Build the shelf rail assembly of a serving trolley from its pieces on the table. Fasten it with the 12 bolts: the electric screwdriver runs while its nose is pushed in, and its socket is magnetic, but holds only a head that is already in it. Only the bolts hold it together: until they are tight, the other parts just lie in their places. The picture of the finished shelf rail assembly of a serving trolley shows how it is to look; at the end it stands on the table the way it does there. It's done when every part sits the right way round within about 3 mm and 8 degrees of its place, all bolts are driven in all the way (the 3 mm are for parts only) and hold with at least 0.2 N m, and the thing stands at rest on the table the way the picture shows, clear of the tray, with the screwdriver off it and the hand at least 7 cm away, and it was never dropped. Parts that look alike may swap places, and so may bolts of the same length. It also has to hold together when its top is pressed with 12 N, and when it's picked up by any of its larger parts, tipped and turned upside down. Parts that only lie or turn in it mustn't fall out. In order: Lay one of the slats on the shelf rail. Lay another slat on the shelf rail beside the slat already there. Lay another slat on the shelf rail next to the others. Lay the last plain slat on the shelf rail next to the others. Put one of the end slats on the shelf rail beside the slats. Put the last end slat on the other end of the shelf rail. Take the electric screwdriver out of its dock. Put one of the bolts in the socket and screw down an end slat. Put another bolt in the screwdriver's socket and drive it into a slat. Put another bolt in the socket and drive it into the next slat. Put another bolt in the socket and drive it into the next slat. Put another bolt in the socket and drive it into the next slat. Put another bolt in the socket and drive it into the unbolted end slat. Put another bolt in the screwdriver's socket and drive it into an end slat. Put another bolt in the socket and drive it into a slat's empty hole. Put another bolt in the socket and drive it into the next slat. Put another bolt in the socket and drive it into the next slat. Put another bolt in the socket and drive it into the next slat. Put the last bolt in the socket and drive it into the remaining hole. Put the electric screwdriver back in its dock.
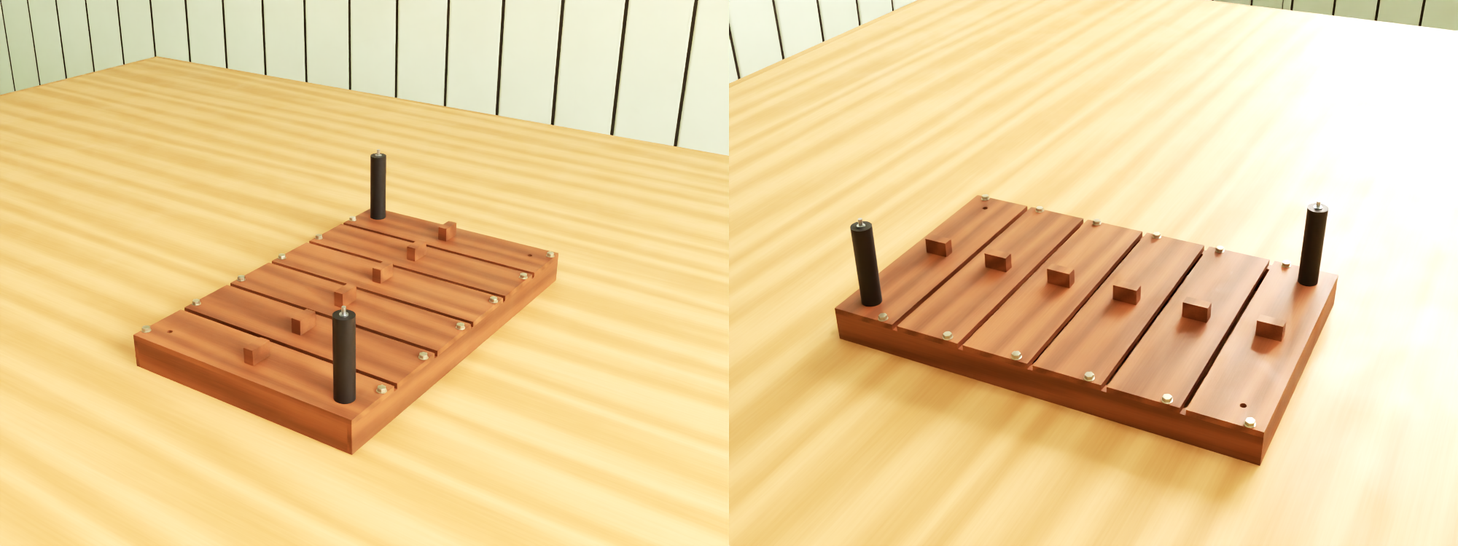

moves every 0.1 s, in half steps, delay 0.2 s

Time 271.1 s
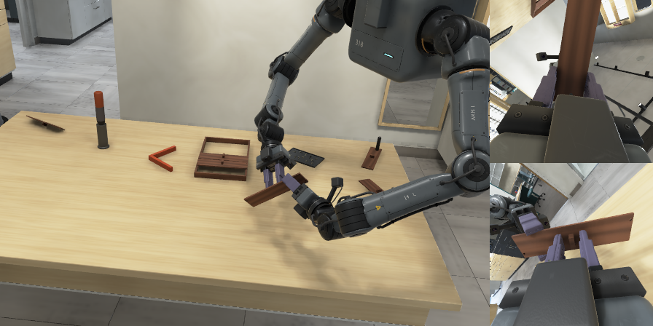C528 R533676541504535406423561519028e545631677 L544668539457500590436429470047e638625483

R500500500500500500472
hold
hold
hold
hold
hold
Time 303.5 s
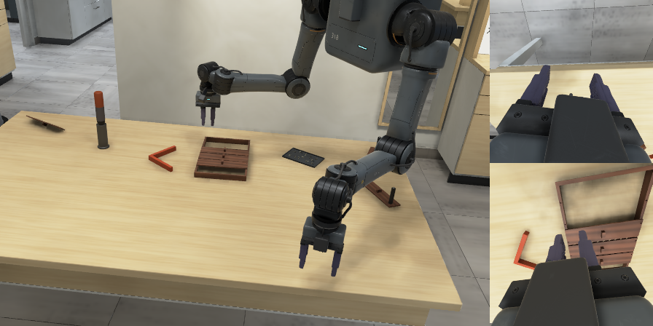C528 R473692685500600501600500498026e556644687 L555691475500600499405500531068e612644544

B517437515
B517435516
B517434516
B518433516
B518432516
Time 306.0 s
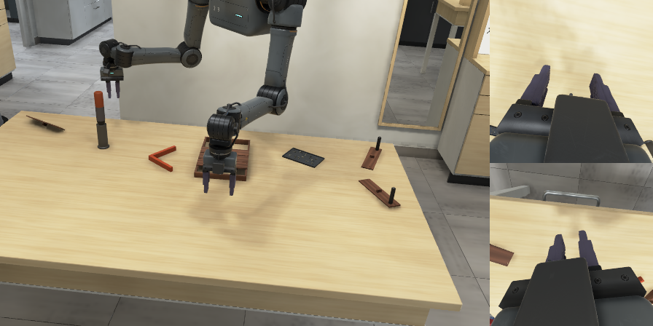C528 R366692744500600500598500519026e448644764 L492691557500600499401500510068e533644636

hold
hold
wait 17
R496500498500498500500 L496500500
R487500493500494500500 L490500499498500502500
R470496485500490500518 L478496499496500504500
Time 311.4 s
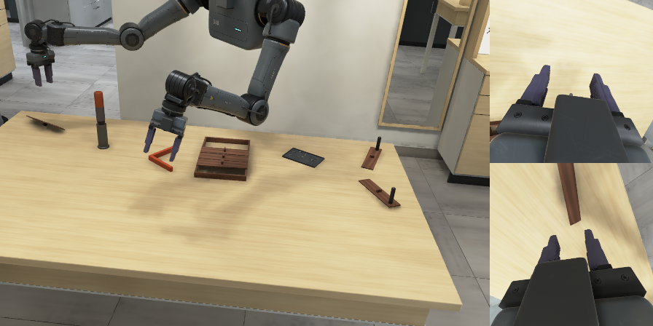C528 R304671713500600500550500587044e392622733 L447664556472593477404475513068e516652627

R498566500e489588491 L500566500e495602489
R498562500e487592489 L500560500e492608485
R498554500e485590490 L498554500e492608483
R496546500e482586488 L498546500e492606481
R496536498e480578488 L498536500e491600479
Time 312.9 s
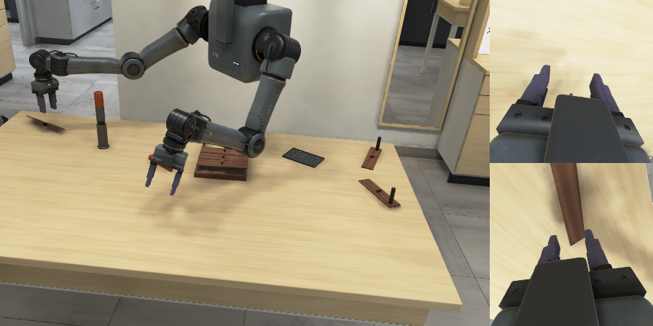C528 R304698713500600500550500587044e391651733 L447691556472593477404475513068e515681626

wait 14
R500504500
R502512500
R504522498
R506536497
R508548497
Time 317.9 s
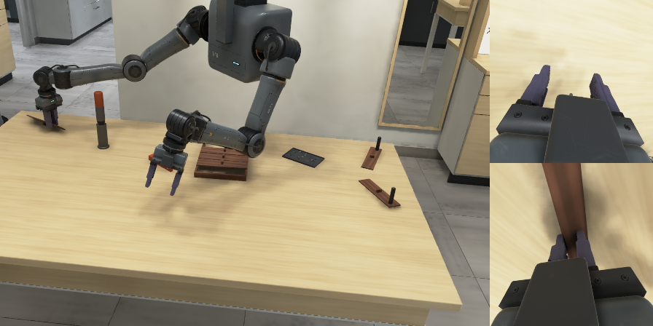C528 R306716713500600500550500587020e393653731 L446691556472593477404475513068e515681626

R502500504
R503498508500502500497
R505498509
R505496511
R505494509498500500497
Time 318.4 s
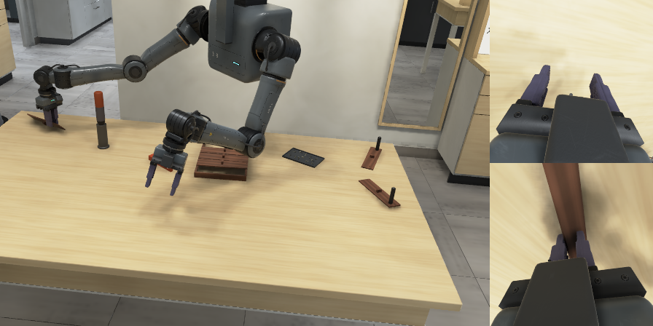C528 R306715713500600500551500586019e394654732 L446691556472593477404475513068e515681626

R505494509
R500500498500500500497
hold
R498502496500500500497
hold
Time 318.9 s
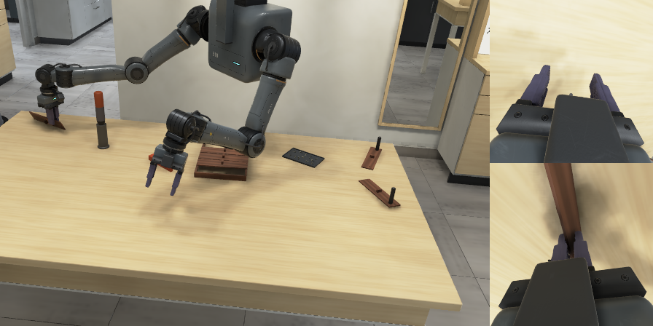C528 R307714715500600500551500586014e395656733 L447691556472593477404475513068e515681626

R500504500500500500497
hold
hold
R500502496498500502495
R500500496498500502495
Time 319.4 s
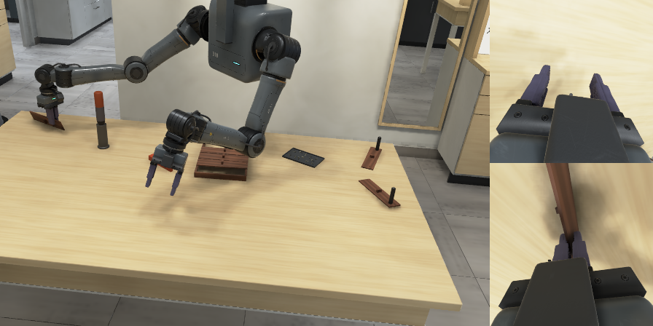C528 R307714715501600500551499586010e394655733 L447692556472593477404475513068e515681626

R500496498
R500482500
R498470500500500500500
R498466500
R500466500
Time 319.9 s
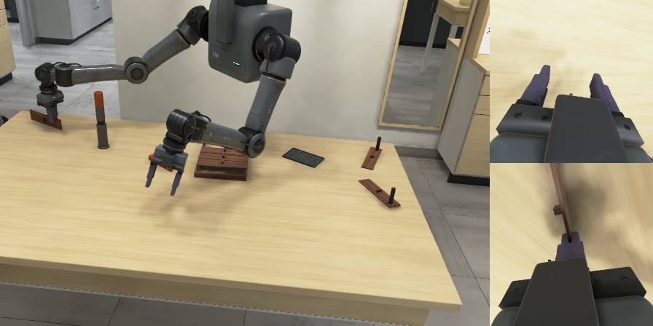C528 R307711715500600500551500586004e395656733 L447691556472593477404475513068e515681626

R502472500
R502480500
hold
hold
hold
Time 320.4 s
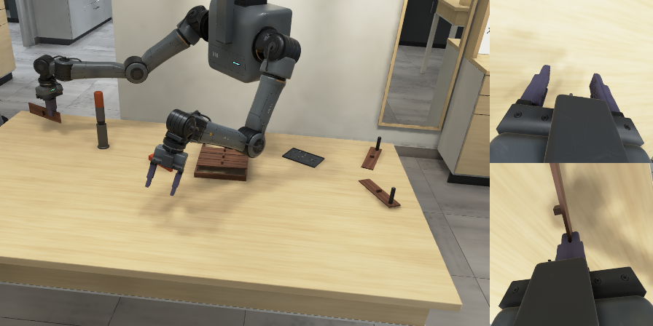C528 R307704715500600500551500586004e394655734 L447691556472593477404475513068e515681626

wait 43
R500498500 L500498500
R500490500e500490500 L500490500e500490500
R500478500e500476500 L500478500e500478500
R498466500e500464500 L500466500e500466500
R498458500e500456500 L500458500e500456502
R500448500e500448500 L500450500e500448502
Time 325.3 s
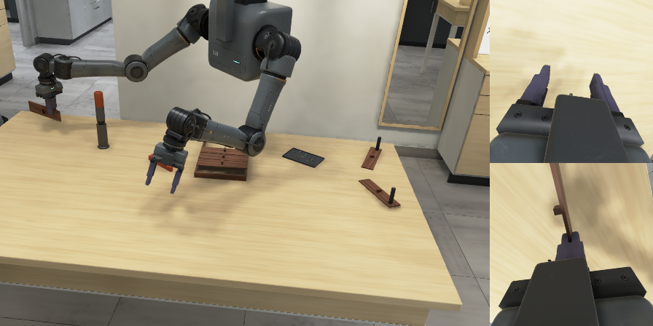C528 R307701715500600500551500586004e394653734 L447689556472593477404475513068e515679626

R500442500e502440500 L498444500e500440502
R500436500e502434502 L500436500e500430502
R500432500e506426503 L500432500e502420504
R500432500e510422503 L500432500e505412507
R500432500e515418506 L500434500e507404511
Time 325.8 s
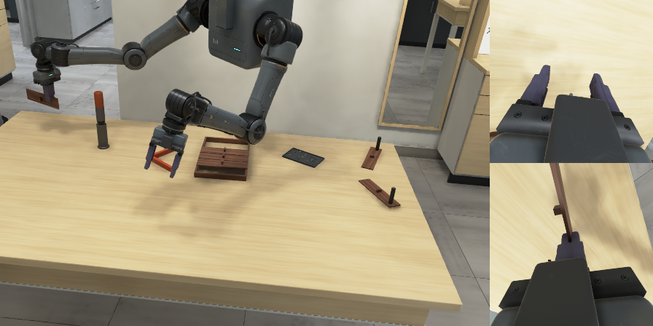C528 R307686715500600500551500586004e393639733 L447674556472593477404475513068e514666626

R500436500e519418508 L500436500e512398513
R500440500e525420507 L500440500e514394516
R500446500e529426509 L500446500e516394520
R500456500e531434510 L500456500e517398524
R500466500e533442510 L500466500e519406524
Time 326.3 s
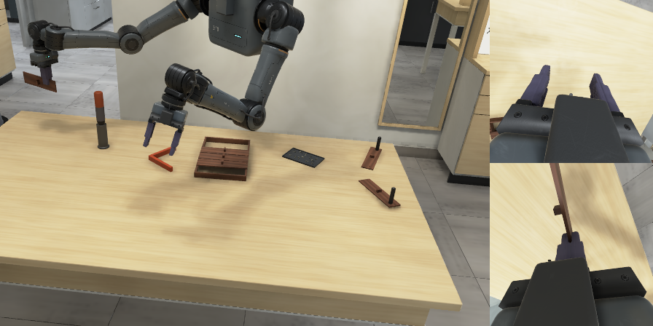C528 R307668715500600500551500586004e390622733 L447655556473593477404475513068e513652623

R502478500e533454510 L500478500e519418524
R502490500e531468510 L502490500e517436522
Re525480509 Le514452518
Re517488508 L500500502e510468513
hold
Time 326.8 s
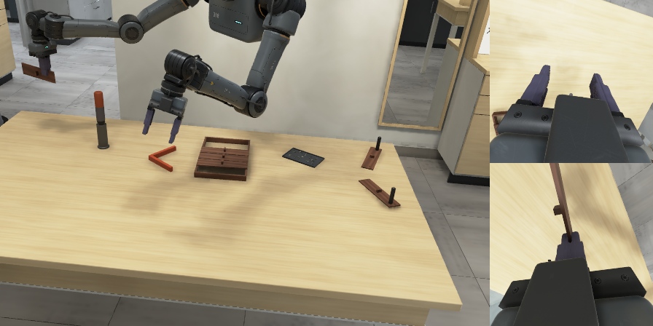C528 R307659715500600500551500586004e392612733 L447647555472593477404475513068e514641625

hold
hold
hold
hold
hold
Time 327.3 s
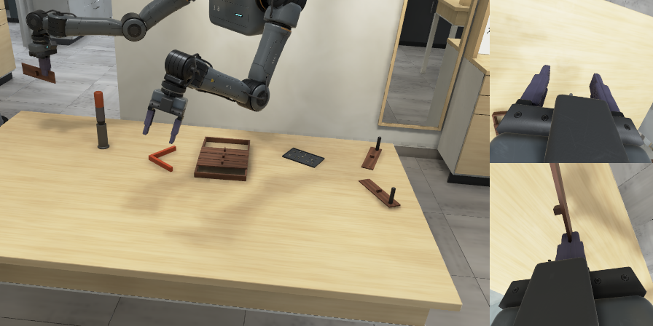C528 R307660715500600500551500586004e394611734 L447647556472593477404475513068e515637627

R498500498
R495504491498500502500
R491510479494500503500
R490518469492500503500
R487524457491498507500e502494480
R483528442487498510500
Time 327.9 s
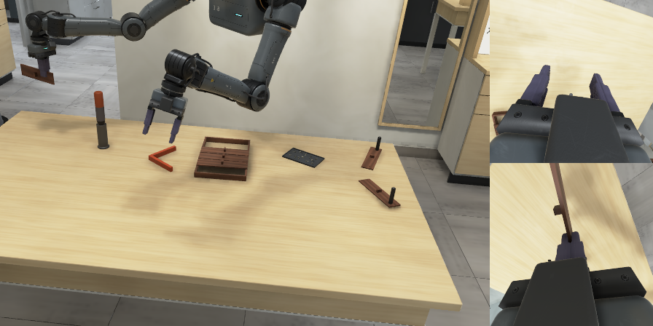C528 R306661713499600498551502586004e394610732 L447647556472593477404475513068e515637627

R483530425485500510500e501488474
R485534407481498512500
R491534390478498515500e505492471
R501534373474498515500e507498473
R512534360470498516500e511502475
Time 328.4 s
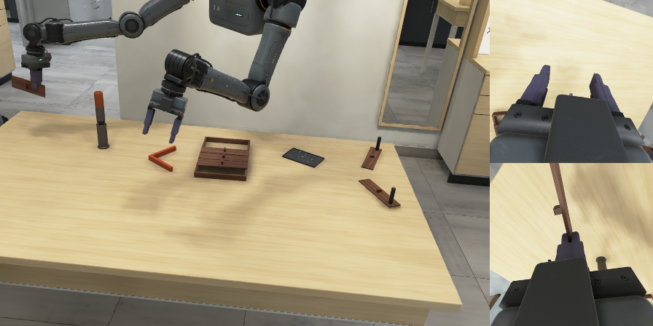C528 R302669694491598485549518586004e394606725 L447647556472593477404475513068e515637627

R525532350470498518500e517510474
R540530346468498518500e523516475
R557528348468496518500e528520479
R568526359470494516500e530522480
R574522373471494513500e530524482
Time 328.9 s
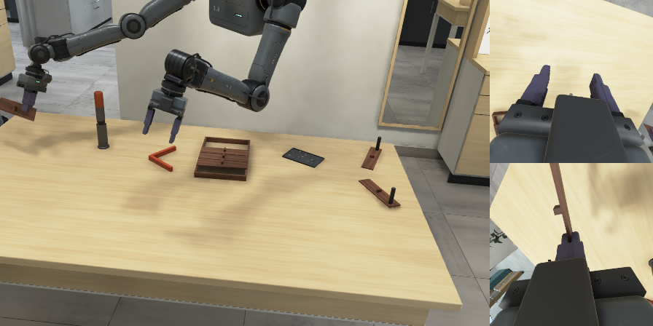C528 R307678655478588459543547578004e397607717 L447647556473593477404475513068e515637626

R578520388473494513500e531526486
R583518398475492513500e531526490
R588518405477490511500e531526490
R592516411479488509500e531528490
R599514414479486509500e533528492
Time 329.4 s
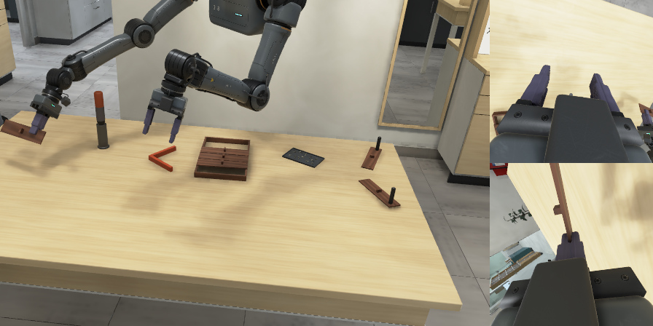C528 R328684622470572437531570565004e405612712 L447647556472593477404475513068e515637627

R607514419479484509500e533526492
R616514424479484509500e535524492
R622512427479482507500e537522492
R631512432478478505500e535522490
R636512442478476505500e535522492
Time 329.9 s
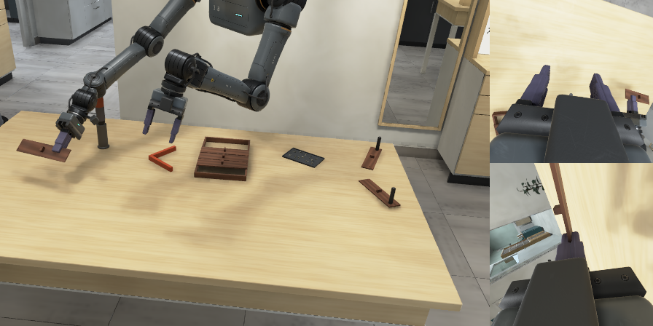C528 R356688599474555421517583552004e415619710 L447647556472593477404475513068e515637627

R639508451478476505500
R638506462480476502500e536516494
R633506470482474502500
R622504480484474502500e524510495
R611502487488478499500
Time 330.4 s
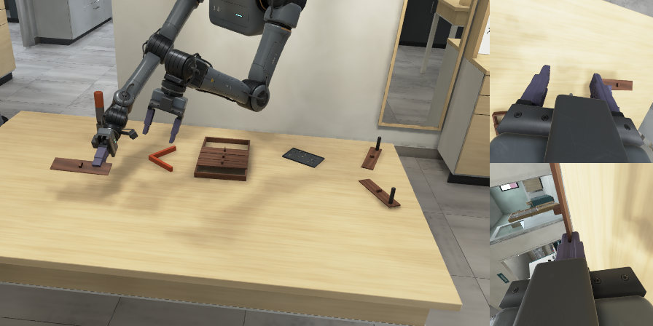C528 R394691583492537407504593537004e425625708 L447647556473593477404475513068e515637626

R594502495490480499500
R578502499492482499500
R558500499494486499500
R540500499496490498500e502498498
R522500501498494500500
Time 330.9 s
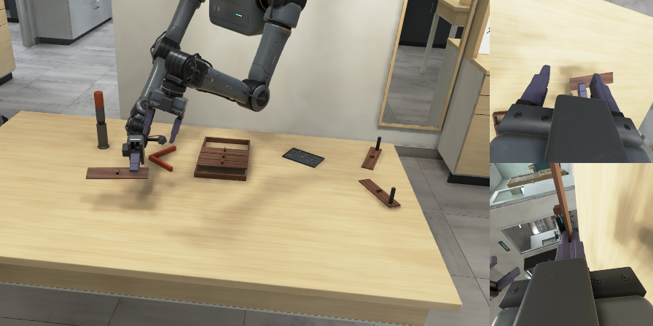C528 R423691580511526404497597526004e431628707 L447647556473593477404475513068e515637626

hold
R500500500
hold
hold
hold
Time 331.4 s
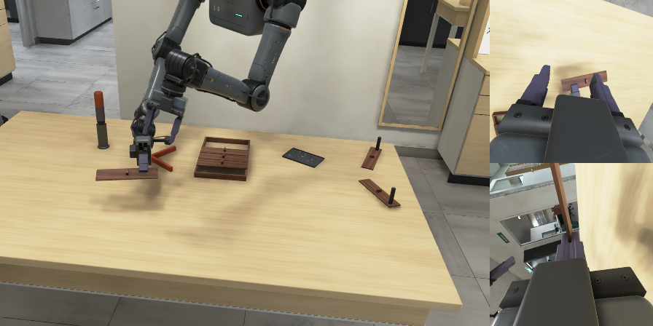C528 R429691581516524404496597524004e432628707 L447647556472593477404475513068e515637626

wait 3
L500500500500500500460
L494512503502498500500
L487530508508498497500
L474548515513496494500
L460558523519492494500
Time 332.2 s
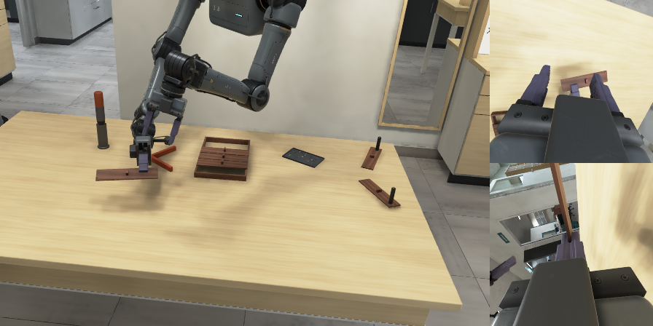C528 R429691580516524404496597524004e432628707 L446649556473594478404475512068e515637627

L449562530527488491500
L441560533533486486500
L436552536532486484500
L436544538532486484500
L444538535530488484500
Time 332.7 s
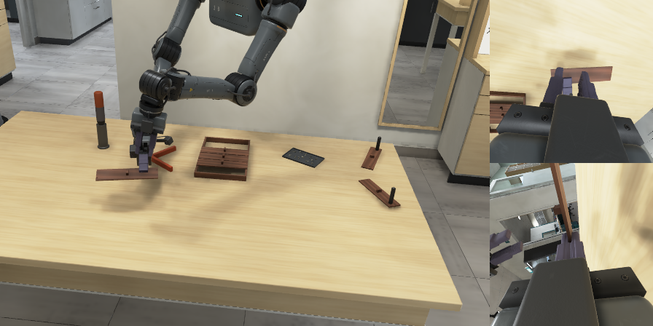C528 R429691580516524404496597524004e432628707 L433665563484599500401484497028e504632626

L449532528525490487500
L462522521517492490500
L476512515511494493500
L487506510
L495502505502500500500
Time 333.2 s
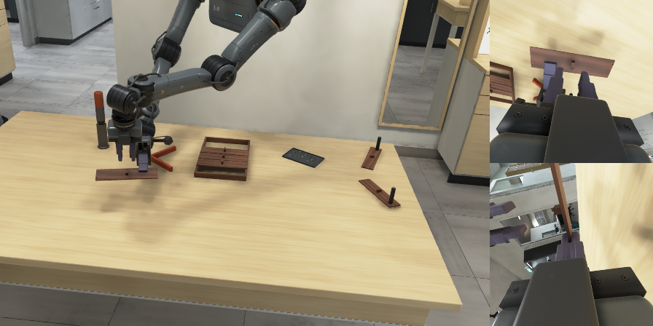C528 R429691580516524404496597524004e432628707 L419674571495597522401499485028e486617621

hold
L500500498500500500500
hold
hold
L502500500
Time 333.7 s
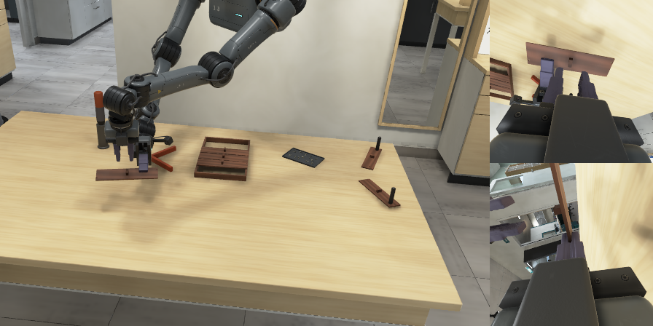C528 R429691580516524404496597524004e432628707 L417674572496597524401500484028e484615620

hold
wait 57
L500502502
L498508504
L497520508
L497534512
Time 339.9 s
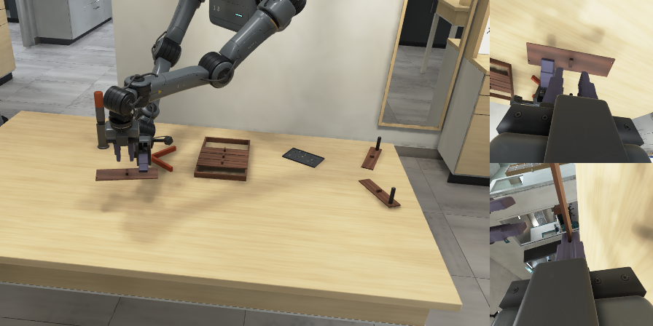C528 R429691580516524404496597524004e432628707 L418675572496597523401500484028e484615621

L500544516
L500546518500498502500
L498542516
L499534510
L501524506
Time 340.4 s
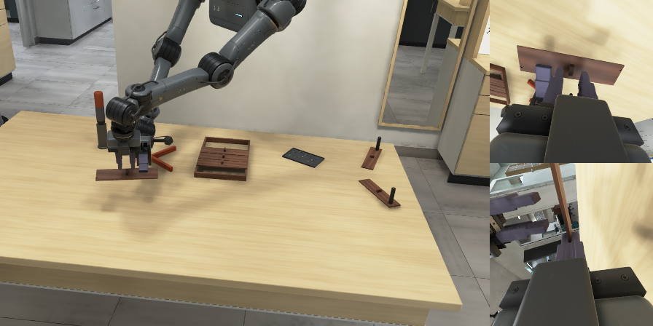C528 R429691580516524404496597524004e432628707 L417685576495597524401499483028e484616623

L500516504
L500510502
hold
hold
L500500500500500500472
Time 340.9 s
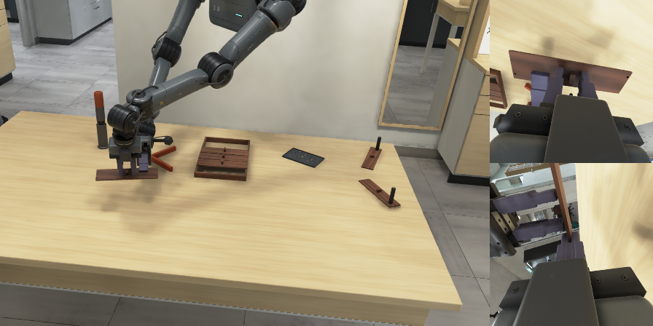C528 R429691580516524404496597524004e432628707 L417690578495597524401499483028e483616624

hold
hold
hold
hold
hold
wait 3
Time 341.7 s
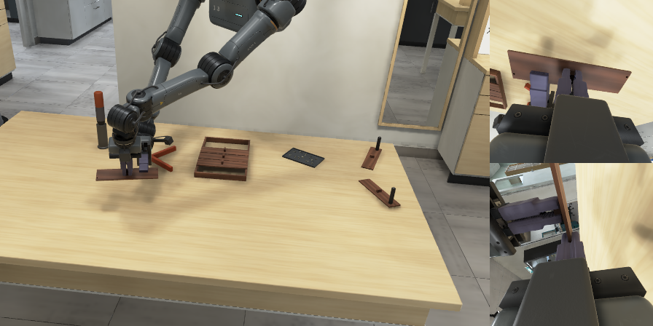C528 R429691580516524404496597524004e432628707 L417690578495597524401499483007e483616624

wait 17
R498500500500500498521
hold
hold
hold
R502500500500500500500
hold
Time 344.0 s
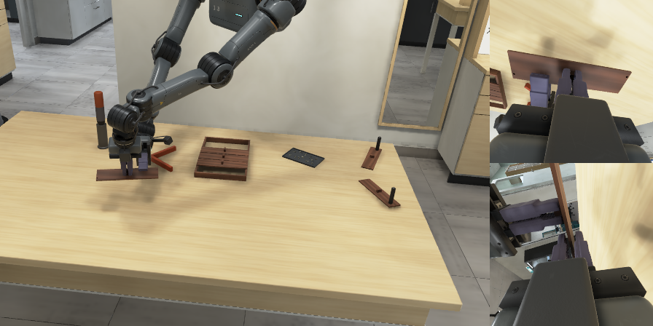C528 R429691581517524404497597524022e432628707 L417690578495597524401499483007e483616624

hold
R499498506
R498496514
R494492533
R494488549
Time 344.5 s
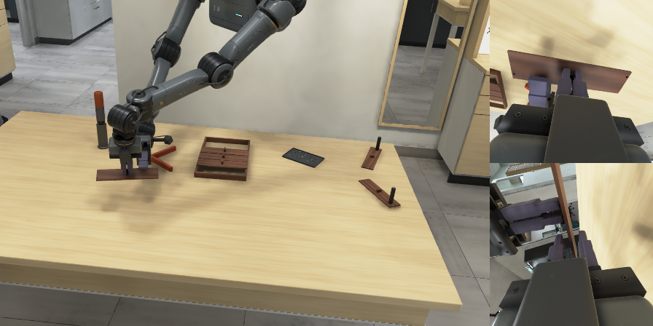C528 R429691581517524404496597524025e431628708 L417690578495597524401499483007e483616624

R490486555
R490486554
R493488541
R495494527
R497496512
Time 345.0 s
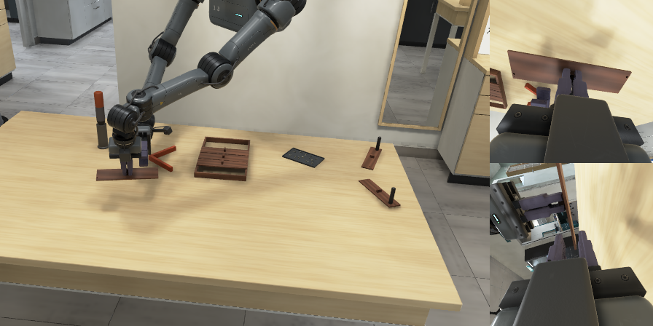C528 R426688595516524404496597524025e424634726 L417690578495597524401499483007e483616624

hold
hold
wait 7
R500500500500502502500
R500500500502506504500
R498500498505508505500
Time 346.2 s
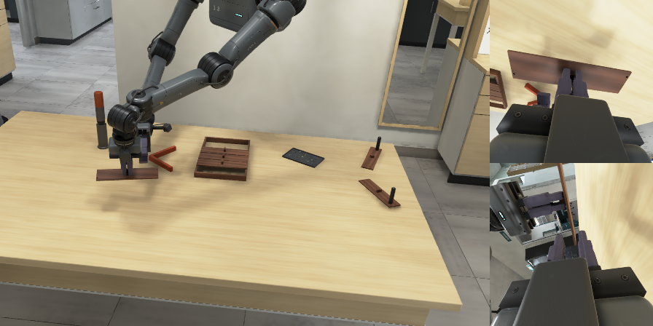C528 R426687597517524404496597524025e423634731 L417690578495597524401499483007e483616624

R494498499507510507500e513508509
R488496501509514509500
R485498506513518511500e528516517
R477500513518520512500e539522520
R473502523521520512500e541522523
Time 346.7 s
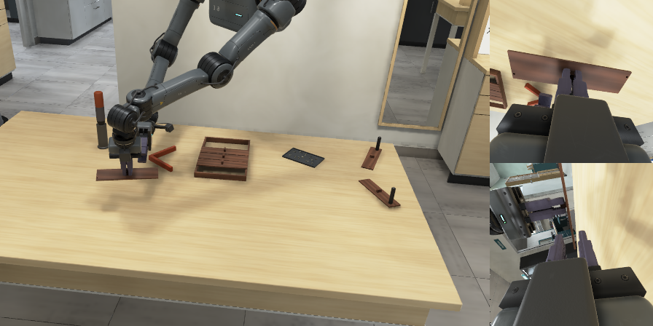C528 R425687597507530405493595529025e426636733 L417690578495597524401499483007e483616624

R466504536525522511500e541520525
R461506549529522511500e543518527
R459510563533520510500e548518529
R455512582539520508500e550516532
R457516600543518503500e552514534
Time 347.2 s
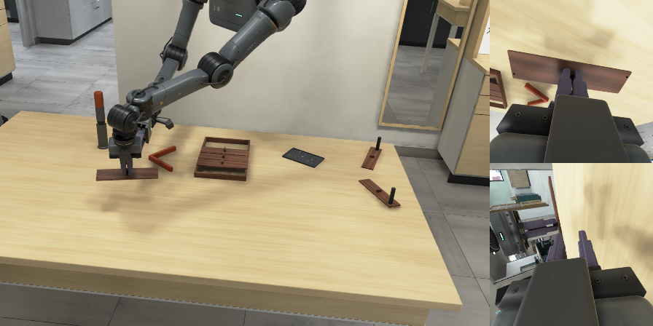C528 R416687605484549415491585551025e437642740 L417690578495597524401499483007e483616624

R461518613544516499500e552512534
R468518627546512495500e552510534
R478514636547510490500e552506534
R488512642545508487500e550504532
R499510643543504485500e546500533
